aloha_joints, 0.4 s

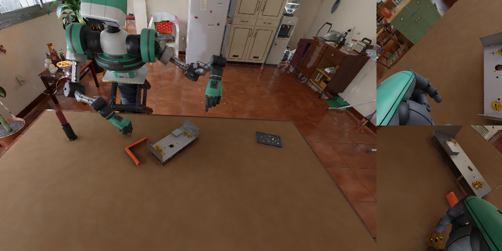R joints 41 10 -49 92 49 -72 -28, 444 101 785, 0 2 -100, 19 98 2, 14, tips 15 25 125, 15 64 126, 7 44 66, -10 42 59, -21 40 54. L joints 12 59 35 96 70 -92 -20, 442 544 1001, 0 0 -100, -99 17 0, 23, tips 15 -20 125, 15 -73 125, 7 -44 75, -10 -41 66, -21 -39 60. Torso joints 229. Base. Camera 1151 407 1515, -74 5 -68, 0 100 7
[0.212, 1.035, 0.615, 1.671, 1.220, -1.611, -0.343, 0.24, 0.015, -0.020, 0.125, 0.015, -0.073, 0.125, 0.007, -0.044, 0.075, -0.010, -0.041, 0.066, -0.021, -0.039, 0.060, 0.713, 0.172, -0.851, 1.608, 0.861, -1.261, -0.490, 0.15, 0.015, 0.025, 0.125, 0.015, 0.064, 0.126, 0.007, 0.044, 0.066, -0.010, 0.042, 0.059, -0.021, 0.040, 0.054, 0.229, 0.000, 0.000, 0.000]

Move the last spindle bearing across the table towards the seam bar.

[0.213, 1.036, 0.614, 1.670, 1.221, -1.611, -0.342, 0.24, 0.015, -0.020, 0.125, 0.015, -0.073, 0.125, 0.006, -0.044, 0.075, -0.010, -0.041, 0.066, -0.021, -0.040, 0.060, 0.744, 0.105, -0.874, 1.504, 0.848, -1.213, -0.503, 0.00, 0.015, 0.033, 0.124, 0.016, 0.056, 0.123, 0.006, 0.044, 0.066, -0.010, 0.042, 0.059, -0.021, 0.041, 0.054, 0.229, 0.000, 0.000, 0.000]
